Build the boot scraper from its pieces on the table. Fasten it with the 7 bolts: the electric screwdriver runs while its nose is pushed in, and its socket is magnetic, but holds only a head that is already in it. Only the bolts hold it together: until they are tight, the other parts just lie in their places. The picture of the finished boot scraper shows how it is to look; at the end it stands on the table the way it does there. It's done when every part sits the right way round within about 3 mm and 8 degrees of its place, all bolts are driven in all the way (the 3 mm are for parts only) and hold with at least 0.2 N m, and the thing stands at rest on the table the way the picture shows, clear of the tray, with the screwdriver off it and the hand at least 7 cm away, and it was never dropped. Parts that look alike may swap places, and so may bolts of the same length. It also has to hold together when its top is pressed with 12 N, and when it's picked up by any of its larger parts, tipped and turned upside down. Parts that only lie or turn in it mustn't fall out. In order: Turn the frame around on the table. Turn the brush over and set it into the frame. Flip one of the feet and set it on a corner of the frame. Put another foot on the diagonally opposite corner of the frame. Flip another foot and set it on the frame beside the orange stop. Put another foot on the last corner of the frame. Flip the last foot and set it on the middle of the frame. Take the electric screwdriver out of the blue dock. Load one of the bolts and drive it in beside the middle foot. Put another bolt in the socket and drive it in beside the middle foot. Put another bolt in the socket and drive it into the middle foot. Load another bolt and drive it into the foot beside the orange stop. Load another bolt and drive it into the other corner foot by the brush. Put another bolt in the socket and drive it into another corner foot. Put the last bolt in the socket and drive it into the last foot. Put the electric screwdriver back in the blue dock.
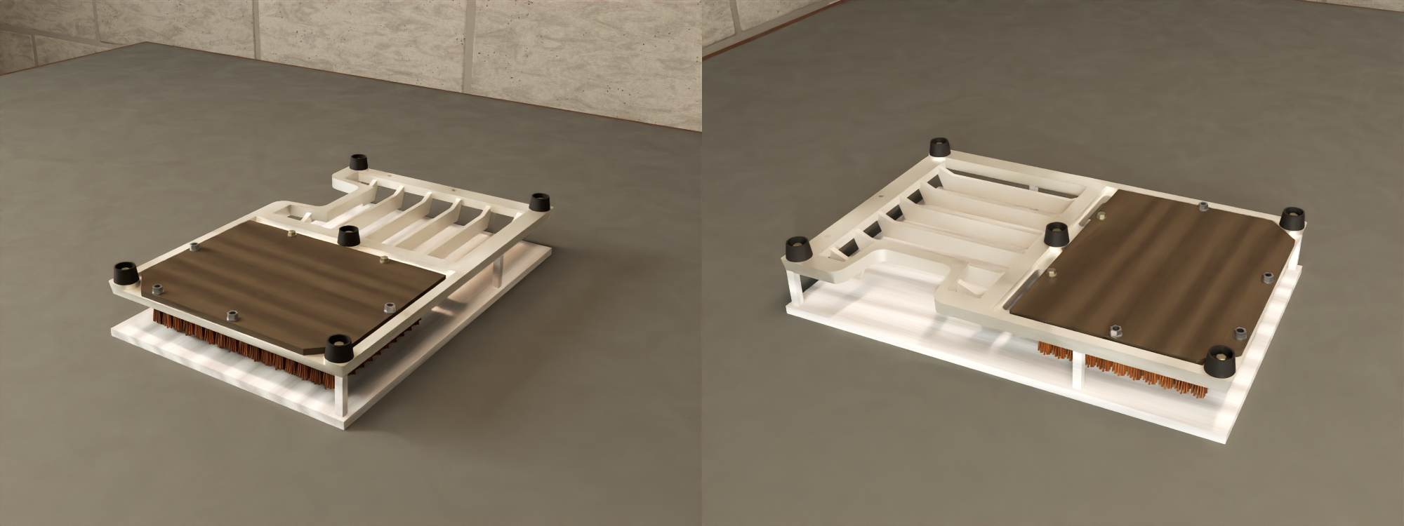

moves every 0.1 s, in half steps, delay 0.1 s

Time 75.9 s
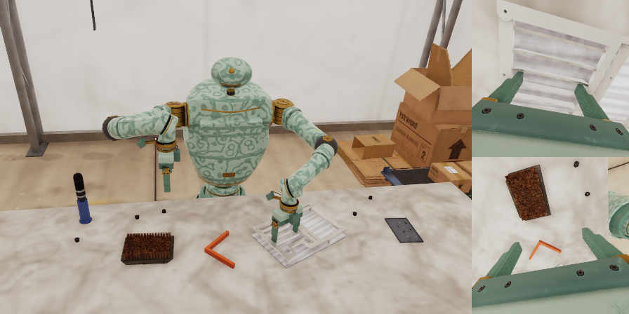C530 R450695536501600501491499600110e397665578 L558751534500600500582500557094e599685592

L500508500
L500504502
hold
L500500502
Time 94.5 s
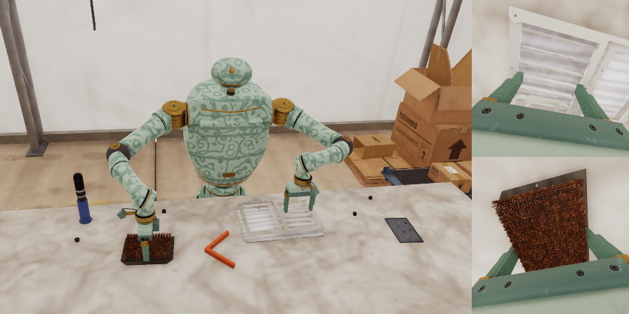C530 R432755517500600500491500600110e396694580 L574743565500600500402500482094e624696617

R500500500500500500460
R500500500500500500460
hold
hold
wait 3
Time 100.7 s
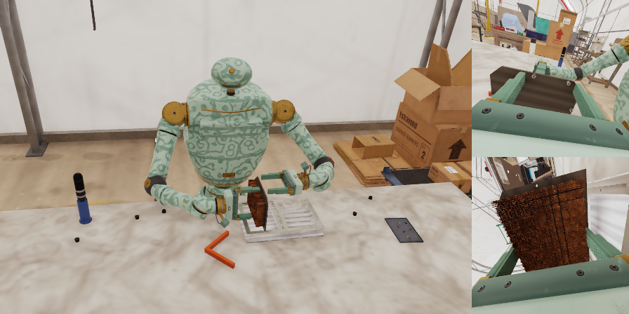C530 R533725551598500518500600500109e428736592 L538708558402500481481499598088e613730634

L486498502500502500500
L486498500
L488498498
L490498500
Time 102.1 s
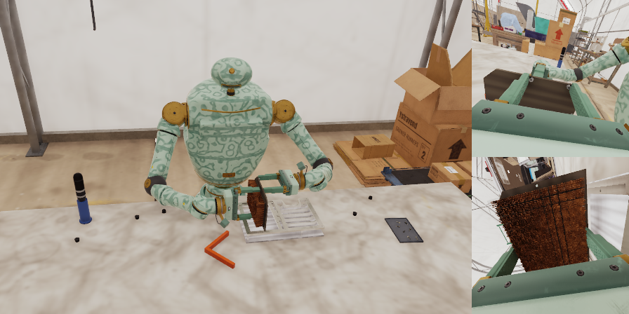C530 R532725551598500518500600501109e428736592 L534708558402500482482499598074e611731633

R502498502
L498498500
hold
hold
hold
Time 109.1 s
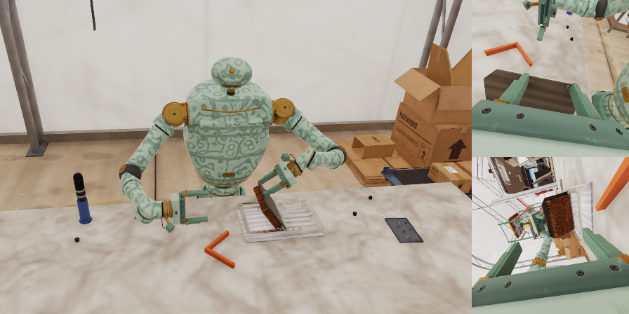C530 R485725543598500518500600501110e401728599 L534720565421560487483500599074e621712623

L474518496506500472500
L476520496506500472500
L476520498504500472500
L478522500504500472500
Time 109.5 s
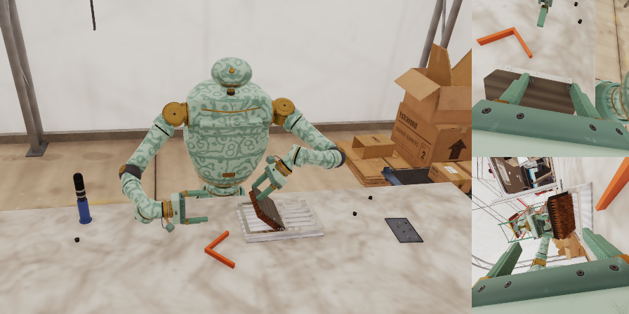C530 R485725543598500518500600501110e400728599 L529724564435576489483499599074e616707612

L480524498504500472500
L482524496504500472500
L484522498504500476500
L488518500502500480500
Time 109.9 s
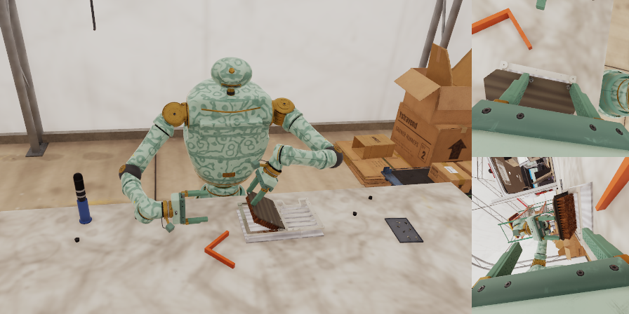C530 R485725543598500518500600501110e400728599 L524730563453588492483500599074e609702603

L494510500502500488500
hold
hold
hold
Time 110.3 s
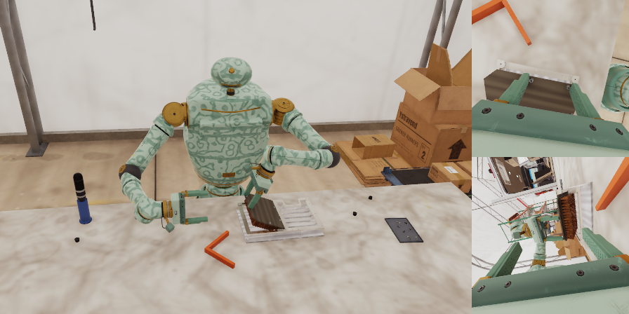C530 R485725543598500518500600501110e400728599 L523732563459591493483500599074e607700601

hold
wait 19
L498502500500500496500
L494508500500500490500
L492514500502500486500
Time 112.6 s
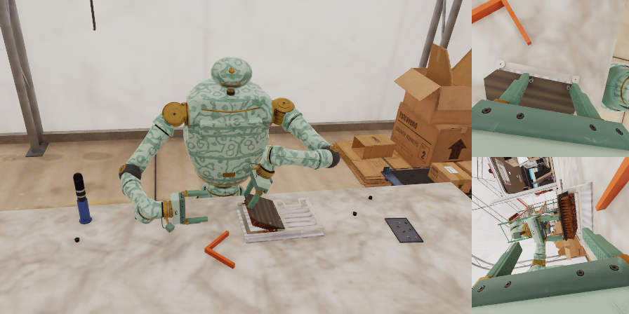C530 R485725543598500518500600501110e400728599 L522733563463593494483500599074e605699599

L492518500504500482500
L492520500504500480500
L492522500502500480500
L494522500502500482500
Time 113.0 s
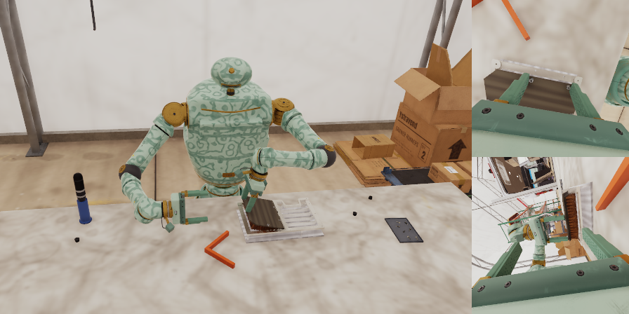C530 R485725543598500518500600501110e400728599 L520738563476597496483500599074e599696594

L494522502504500482500
L494518502502500482500
L496514500502500486500
L496510498502500490500
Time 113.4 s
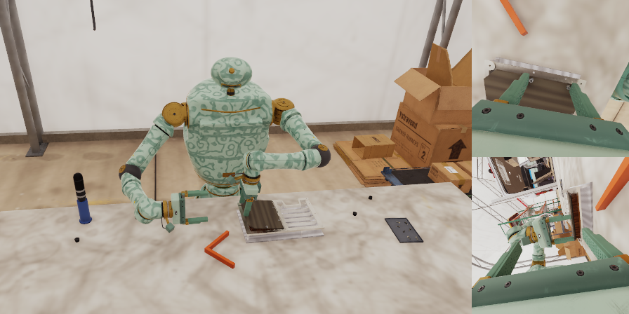C530 R485725543598500518500600501110e401728599 L519742563489599498483500599074e592693590

L494508498
L494506498500500498500
L496504500
hold
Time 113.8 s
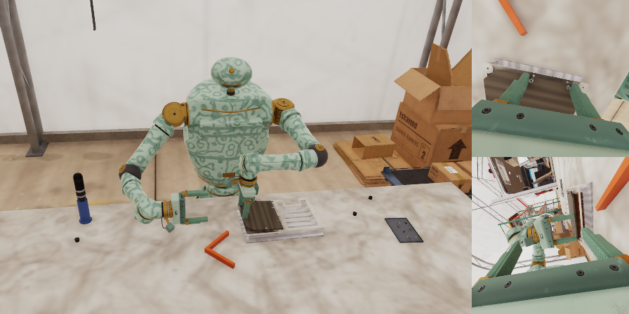C530 R485725543598500518500600501110e400728599 L518744562492600499483500598074e590693589

L498500504
L498500506
L498500506
L500500504500500498500
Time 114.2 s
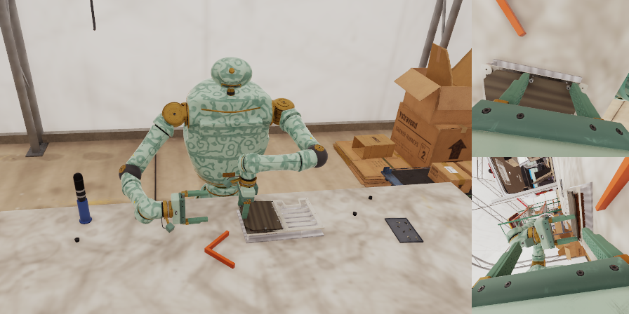C530 R485725543598500518500600501110e400728599 L518744563492600499484500599074e590693589

L500500502
hold
L500500498
hold
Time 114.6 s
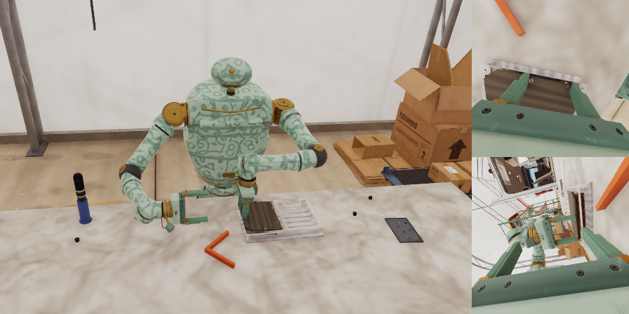C530 R485725543598500518500600501110e400728599 L518745562493600499483500599074e590693589

hold
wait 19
L502500502502500498500
L502504502502500496500
L500506502500500494500e488504496
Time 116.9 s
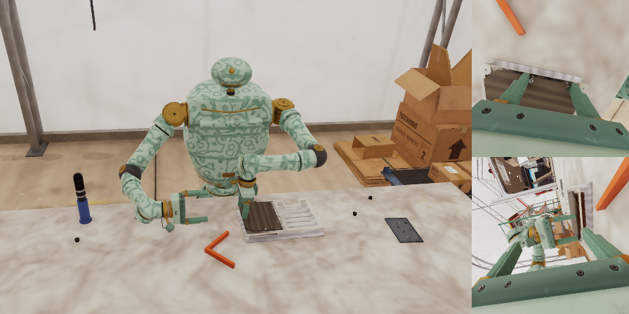C530 R485725543598500518500600501110e400728599 L518745562494600499483499599074e589693589

L500508502500500492500
L502508502502500492500
L502504502502500494500
hold
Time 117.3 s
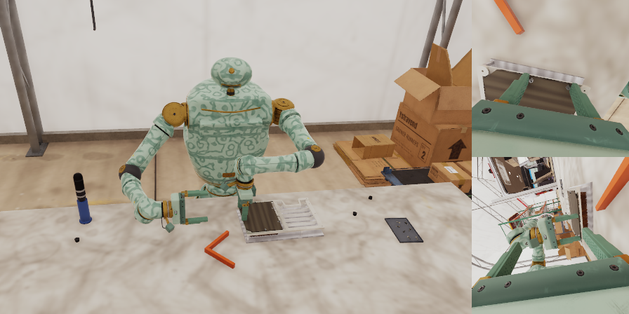C530 R485725543598500518500600501110e400728599 L518747562499600500483500599074e586693588

hold
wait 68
L502498502500500500514
L502498502500500500512
hold
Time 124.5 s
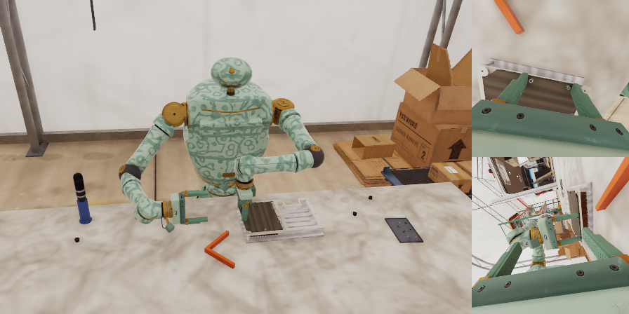C530 R485725543598500518500600501110e400728599 L518747562499600500483500599087e587693588

hold
R498498502
R490502504496500506500 L500496500
R480508508494500514460 L500490500
R460516514490498526460 L500482502
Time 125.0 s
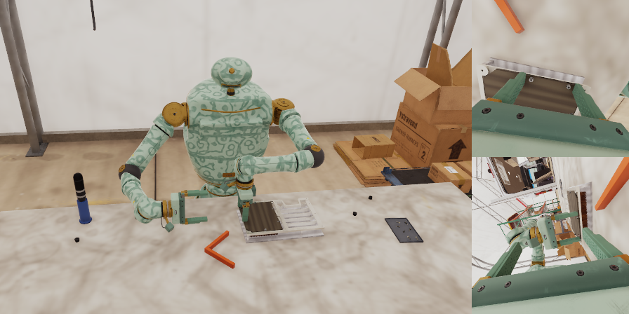C530 R483726543598504518496600499110e398726600 L518746562499600500483500599086e587693588

R442524520486498538460 L500478502
R426528527482498548460 L500480502
R414532531482496554462 L500482502
R408532531482494556500
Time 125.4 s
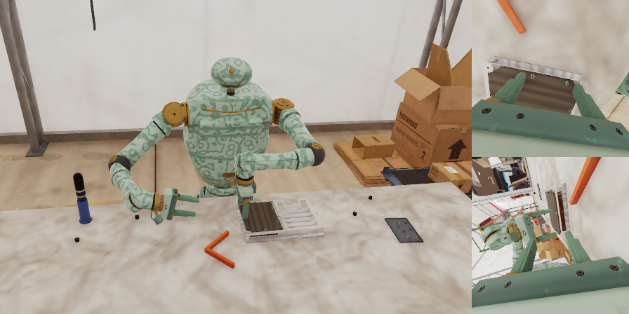C530 R470731548592535517467593488028e384713604 L518742563499600500483500599086e587690587

R406532531480494558500 L500496500
R404534531480494558500
R402532529482492558500
R402530529484490560500
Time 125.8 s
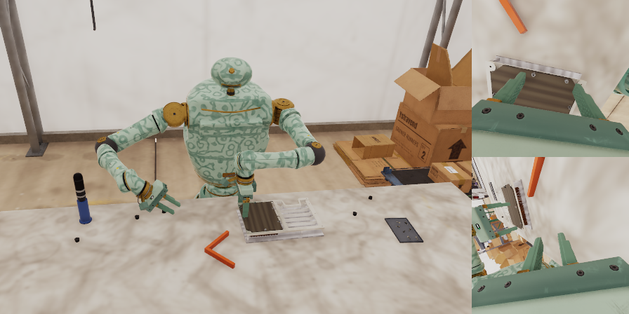C530 R449739554568572512432568474028e373696611 L518741562499600500483500599086e587690587

R402526529484490560500
R400524529486492560500
R400524527486492558500
R412526523488490552500
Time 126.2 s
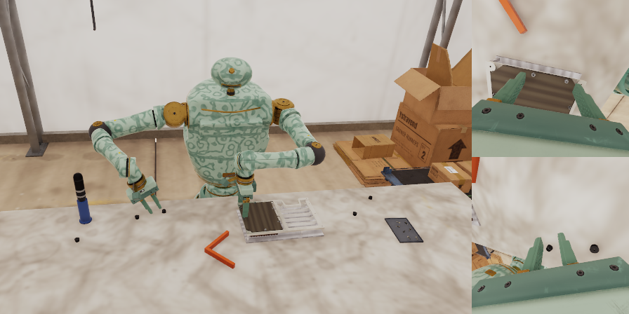C530 R427745560529595506412529464028e368684617 L518741562499600500483500599086e587690587

R426526521490492544500
R450526514494496530500
R472524510496498518500
R488520506498498508500
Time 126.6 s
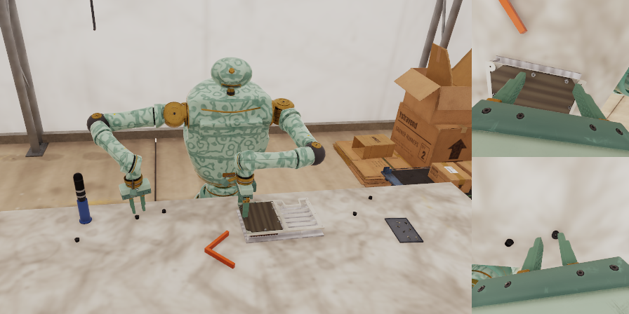C530 R414750564502600500409502459028e367681619 L518741563499600500483500599086e587690587

R496514502
R500508500
hold
hold
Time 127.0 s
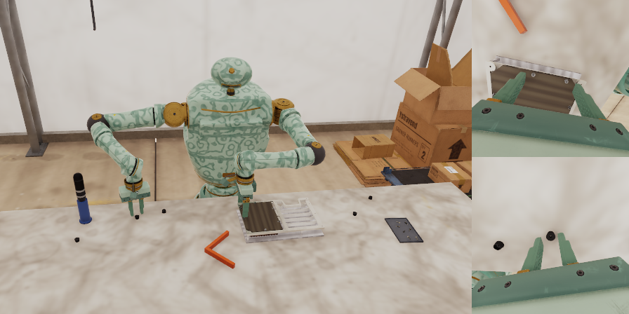C530 R413753564500600500409500458028e368682619 L518741562499600500483500599086e587690587

R500498502
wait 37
R500504500
R500512500
R500516500
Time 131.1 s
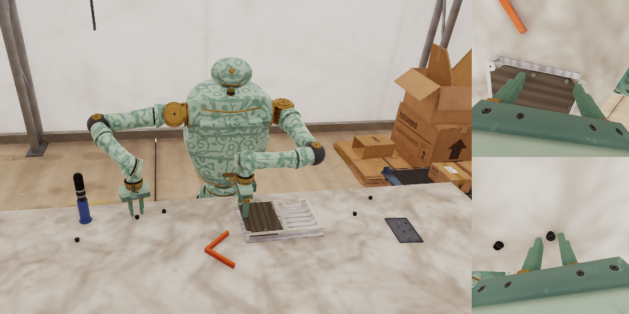C530 R413754564500600500409500458028e368682619 L518741562499600500483500599086e587690587

R500516500
R500510500
hold
hold
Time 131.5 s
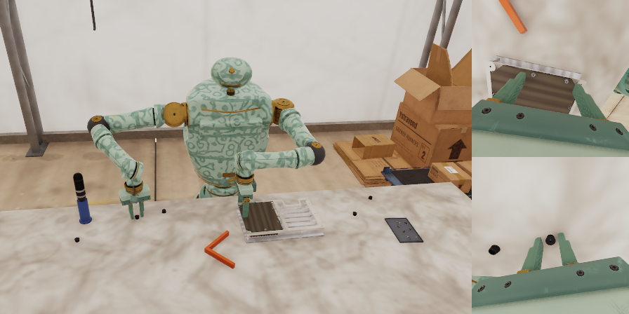C530 R413757564500600500409500458028e368683619 L518741562499600500483500599086e587690587

R500500502500500500472
hold
hold
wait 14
R500498500 L500498500500500502500
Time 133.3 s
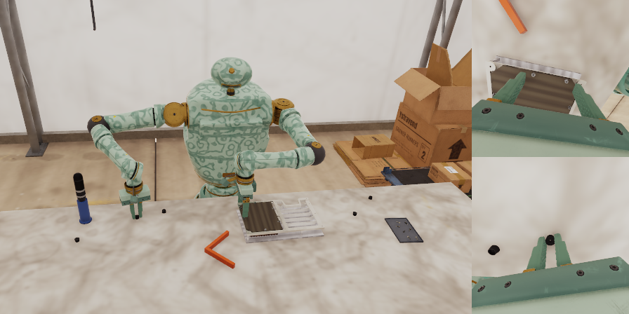C530 R413757564500600500409500458016e368683619 L518741562499600500483500599086e587690587

R500494500 L498496498498500508500
R502486500 L498494494496500518460
R510478500500498498500 L500490492494500532460
R524472498502496490500 L498486488492500544460
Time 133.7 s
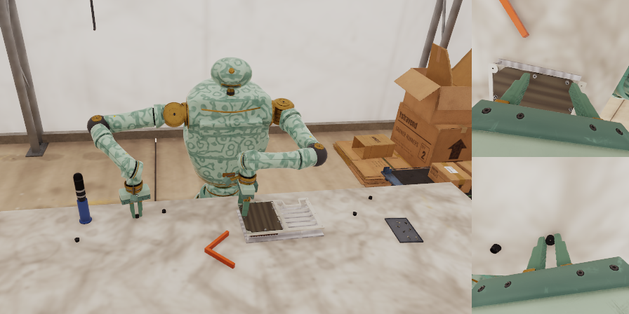C530 R413754564501600500409501457016e368683619 L518740561485599498483500599046e592694590

R546470494502494480500 L498482484490500554480
R568472490502490470500 L498478482490500558500
R592472485504486460500 L498476482488500560500e544576566
R606472485506486454500 L498476482488500560500
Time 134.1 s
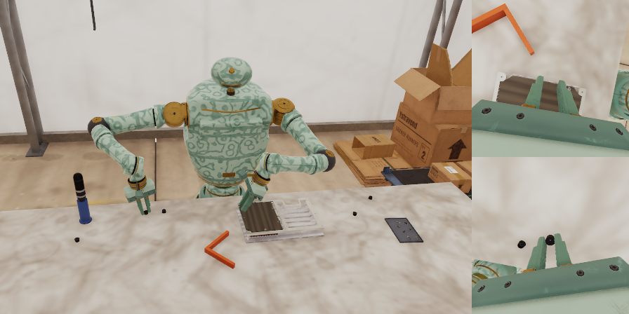C530 R428748562522598503415520451016e369687616 L517735557447584491484500599026e604708603

R610470483504486450500 L500474482490500560500
R610470483502484450500 L502472482488498560500
R610470483500486450500 L502472482488498560500
R610470483500488448500 L504470482488500560500
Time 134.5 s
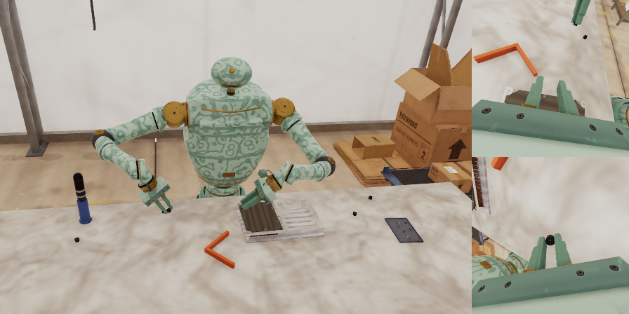C530 R452742558555583509434549443016e375698608 L518730553416552485483501598026e607722616

R608468481498488448500 L504468482488500560500
R606468481496490448500 L504470484490498558500e460562540
R606468481496490448500 L498474486490500550500
R606466481496492448500 L490480488492500540500
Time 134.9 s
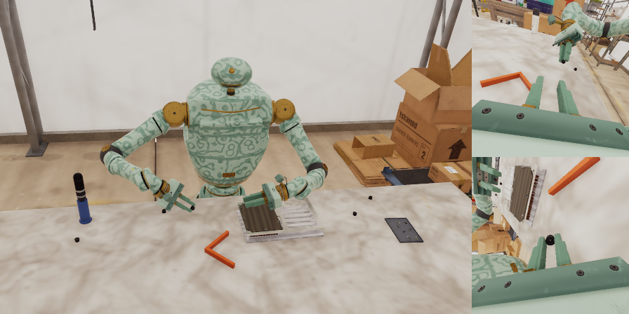C530 R475735554581557514463568437016e385713602 L519724550402513482482501598026e601734624

R608464479494494448500 L484488490496500526500
R606464481494496448500 L480494494498500514500
R602464481494496448500 L482496498
R592468483494498452500 L486498500
